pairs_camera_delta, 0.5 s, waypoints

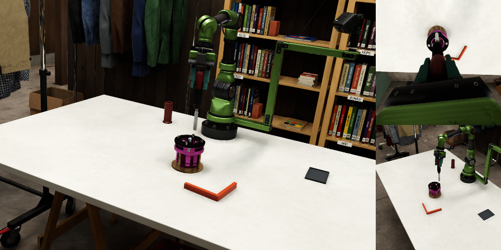R 41 -143 1460, -13 98 12, 98 15 -15, 36. Camera 633, 9 -94 -32

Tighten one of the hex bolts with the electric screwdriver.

position x=+0 y=+3 z=-3 rotation rx=-0.2 ry=-0.1 rz=-0.1 grip=-36
